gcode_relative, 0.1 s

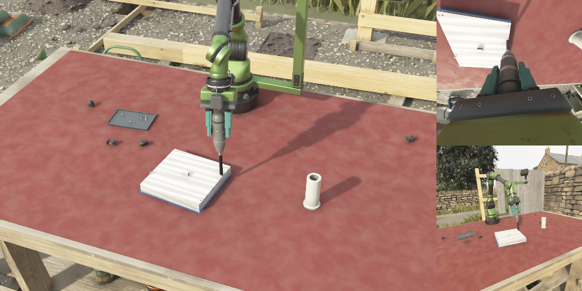R 433 112 183, 26 8 -96, -21 98 3, 40. Camera 1655 613 1116, -74 -31 -60, -37 93 -2

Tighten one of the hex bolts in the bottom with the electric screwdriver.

G91 G1 X2.5 Y2.0 Z0.1 A-0.8 B1.0 C0.0 S29.9
